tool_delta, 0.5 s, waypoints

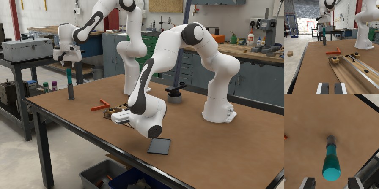R -523 437 1911, -1 100 -1, -97 -1 25, 50. L -88 544 1322, -48 0 88, 88 0 48, 9. Camera 686, 0 33 95, 100 1 0

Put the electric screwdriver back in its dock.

R500501468500500500500 L500500500500500500501
